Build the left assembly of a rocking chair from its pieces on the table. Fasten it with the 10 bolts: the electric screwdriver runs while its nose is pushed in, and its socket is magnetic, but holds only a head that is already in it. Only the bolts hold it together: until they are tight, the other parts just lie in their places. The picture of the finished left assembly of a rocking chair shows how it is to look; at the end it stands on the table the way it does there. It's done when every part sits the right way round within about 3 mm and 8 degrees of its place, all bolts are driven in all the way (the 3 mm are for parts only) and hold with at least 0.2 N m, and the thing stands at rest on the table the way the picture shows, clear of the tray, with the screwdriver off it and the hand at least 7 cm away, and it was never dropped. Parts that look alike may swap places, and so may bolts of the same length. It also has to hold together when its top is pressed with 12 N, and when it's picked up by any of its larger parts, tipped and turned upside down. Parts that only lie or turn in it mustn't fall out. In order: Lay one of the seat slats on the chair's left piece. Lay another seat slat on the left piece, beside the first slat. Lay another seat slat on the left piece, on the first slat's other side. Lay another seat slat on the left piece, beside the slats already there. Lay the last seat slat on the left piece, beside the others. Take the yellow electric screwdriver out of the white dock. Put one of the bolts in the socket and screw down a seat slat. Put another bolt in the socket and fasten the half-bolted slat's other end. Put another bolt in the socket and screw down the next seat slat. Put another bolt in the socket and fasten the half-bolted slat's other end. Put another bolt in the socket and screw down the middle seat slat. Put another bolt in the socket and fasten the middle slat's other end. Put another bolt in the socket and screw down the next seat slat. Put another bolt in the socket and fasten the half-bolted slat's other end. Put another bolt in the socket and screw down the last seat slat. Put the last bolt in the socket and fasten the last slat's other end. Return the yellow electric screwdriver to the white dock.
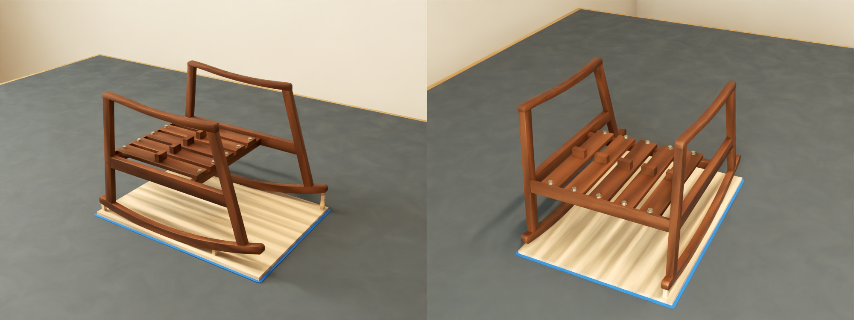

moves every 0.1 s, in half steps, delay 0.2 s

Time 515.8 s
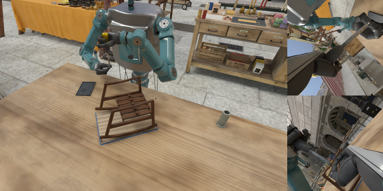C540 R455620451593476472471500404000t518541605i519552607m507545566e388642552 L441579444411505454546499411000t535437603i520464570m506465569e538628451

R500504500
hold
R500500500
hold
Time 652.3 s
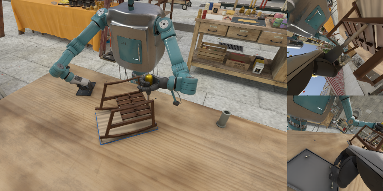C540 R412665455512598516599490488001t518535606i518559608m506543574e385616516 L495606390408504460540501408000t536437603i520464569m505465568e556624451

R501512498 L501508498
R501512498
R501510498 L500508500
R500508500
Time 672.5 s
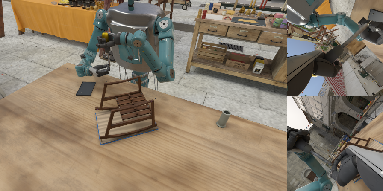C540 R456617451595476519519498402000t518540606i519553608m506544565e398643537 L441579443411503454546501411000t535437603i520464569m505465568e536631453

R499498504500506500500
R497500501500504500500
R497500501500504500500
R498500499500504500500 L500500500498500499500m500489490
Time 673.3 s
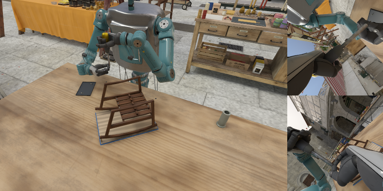C540 R456617451596476512511498401000t518540606i519553608m506544565e397644540 L441579443411503454546501411000t535437603i520464569m505465568e536631453

R501498503500506500500i501497498
R499498502500504500500
R499500502500502500500
R500502500
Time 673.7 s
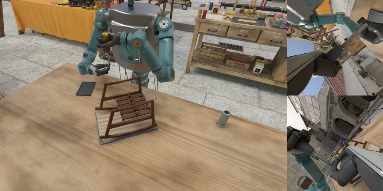C540 R456617451597476508508498400000t518540606i519553608m506544565e397644542 L441579443411503454546501411000t535437603i520464569m505465568e536630453

R500508500
R502512501
R501514503
R499512502
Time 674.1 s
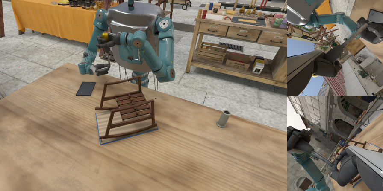C540 R456618451597476508507498400000t519540606i519553608m506544565e398645542 L441579443411503454546501411000t535437603i520464569m505465568e536631454

R500510500
R500508500
hold
Rt499503499
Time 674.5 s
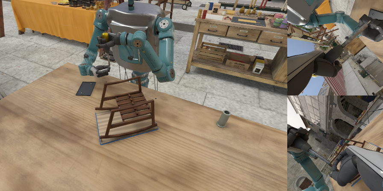C540 R456620451597476508507498400000t519541606i520552607m506544565e399645542 L441579443411503454546501411000t535437603i520464569m505465568e536631454

R500500500
hold
hold
hold
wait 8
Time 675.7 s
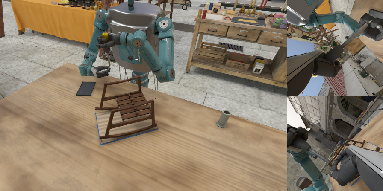C540 R456621451597476508507498400000t518542606i520552607m506544565e399645542 L441579443411503454546501411000t535437603i520464569m505465568e536631454

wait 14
Lm501489490
hold
hold
hold
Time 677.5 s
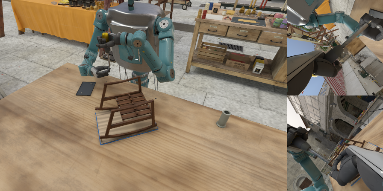C540 R456621451597476508507498400000t518542606i520552607m506544565e399645542 L441579443411503454546501411000t535437603i520464569m506465568e536631454

hold
hold
hold
Lm500489490
hold
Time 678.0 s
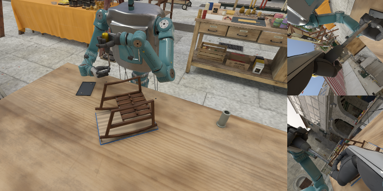C540 R456621451597476508507498400000t518542606i520552607m506544565e399645542 L441579443411503454546501411000t535437603i520464569m506465568e536631454

hold
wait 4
R489504507499496502500 L502492494m499489490
R471512515500492506500 L507480488500498500500
R460512532497478514500t500501499i500499500m500500501 L515474471501494498500
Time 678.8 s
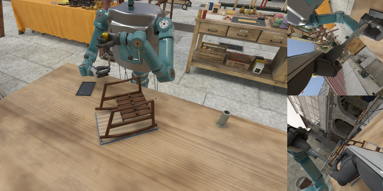C540 R456621451597476508508498400000t518542606i520552607m506544565e398645543 L441579443411503454546501411000t535437603i520464569m506465568e536630453

R458506555493462523500t500500499i500501500m500500505 L524474453501490498500
R462498563487446534500t499496500i499504501m500499507 L531474435500486500500
R464496561483434541500t499498500i499503501m500500507 L535476423502482501500
R468496552476426542500t500496501i499504501m500500505 L537478418502476501500m501489490
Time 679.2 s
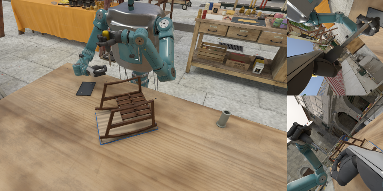C540 R448623461596489528527497404000t518541606i520552607m506544568e389639541 L445574436414503449551501414000t535437603i520464569m505465568e538626450

R469500542470424540500i499502500m500500502 L537480418500472500500
R473504533463424535500t500497500i499502500m500500501 L536486420500466500500
R475510527458424531500t500499500i500501500e513426413 L536492422501462498500e510494497
R478514524455424524500t500498500i500501500e510418423 L532498425501458498500
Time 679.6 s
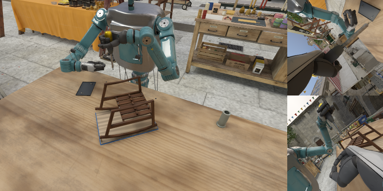C540 R440624473568523570572496431000t518538606i518557608m506543574e386625523 L453569418424502435565501424000t535437603i520464569m506465568e542622447

R477520521453424519500t500499500i500501500e505416436 L532502425500456500500
R477524517451426512500t500499500i500501500e504420448 L532512425502454501500
R475528514450426507500e502426460 L532524425502456501500
R474530512451426499500e498432471 L529534428500460500500
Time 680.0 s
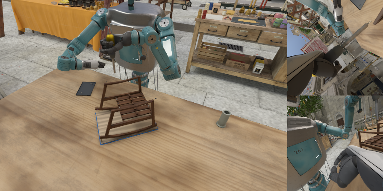C540 R433629478519556580598495480000t518536606i518558608m506543574e387609510 L461569400447503415585501447000t535437603i520464569m506465568e543623448

R473534509452426493500e494438481 L526542431500462500500
R468540505452426484500e491444490 L525552433500466500500
R463546501455426477500e488448498 L528560438500472500500
R458556499461428473500e486464503 L525566443502478501500
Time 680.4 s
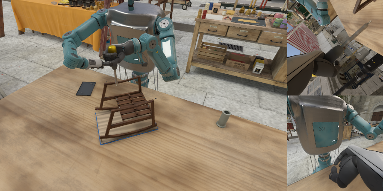C540 R426637479483581556594495535000t518536606i519558608m506543574e386595506 L468577384473502404596502473000t535437603i520464569m506465568e541627451

R452564497466432470500 L522570446502484501500
R455564496474444471500 L515568461500488500500
R462560494483458477500 L510560480501492498500m500488490
R475548497490476488500e498514506 L504544495
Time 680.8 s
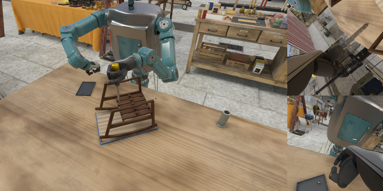C540 R416650478482596522563495577000t518536606i519558608m506543574e382593508 L474591372487503401599502487000t535437603i520464569m506465568e542633456

R489536500496488494500 L500530500
R498522499 L500518500
R500514500 L500512500
R500506500
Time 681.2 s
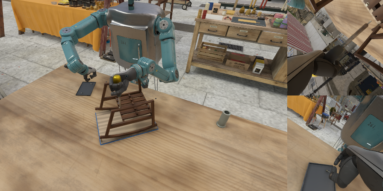C540 R412659477488598513550494587000t518536606i519558608m506543574e383596509 L474600371489502401599501489000t535437603i520464569m506465568e544635459

hold
Lm499489490
hold
hold
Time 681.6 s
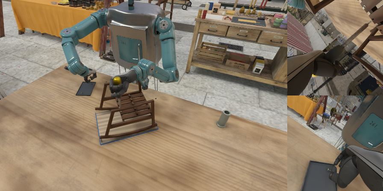C540 R412661477488598513550494587000t518536606i519558608m506543574e383597508 L474601371489503401599501489000t535437603i520464569m506465568e544636459

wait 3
Lm500489490
hold
Lm501488490
hold
hold
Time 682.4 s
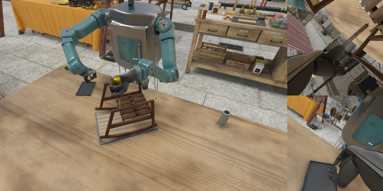C540 R412660477488598513550494587000t518536606i519558608m506543574e383597509 L474601370489503401599501489000t535437603i520464569m505465568e544636459

hold
hold
hold
hold
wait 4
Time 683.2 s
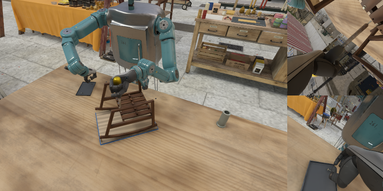C540 R412661477488598513550494587000t518536606i519558608m506543574e383597509 L474601371489503401599501489000t535437603i520464569m506465568e544636459

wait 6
L498502499
L497504501
L497506501
L499504502
Lm499488490
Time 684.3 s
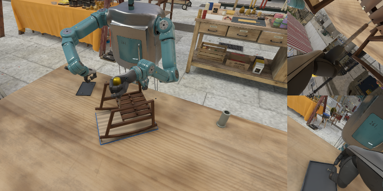C540 R412661477488598513550494587000t518536606i519558608m506543574e383597509 L474602371489503401599501489000t535437603i520464569m506465568e544636460

L502502501
hold
L500502500
L500502500
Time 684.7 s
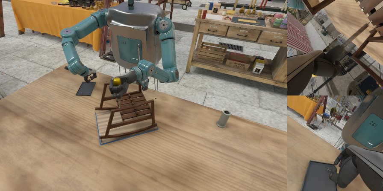C540 R412661477488598513550494587000t518536606i519558608m506543574e383597509 L474603371489503401599501489000t535437603i520464569m505464568e544636460

Lm501489490
L500502500
L500504500
L500504500
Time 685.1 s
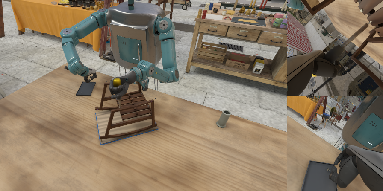C540 R412660477488598513550494587000t518536606i519558608m506543574e383597509 L474603371489503401599501489000t535437603i520464569m506464568e544636460

L502502501
L502502501
L500502500
hold
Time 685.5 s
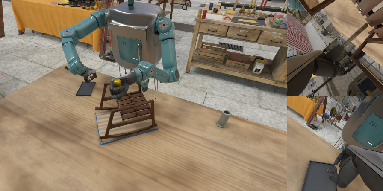C540 R412661477488598513550494587000t518536606i519558608m506543574e383597509 L474604371489503401599501489000t535437603i520464569m506465568e545637461

L500502500
hold
hold
hold
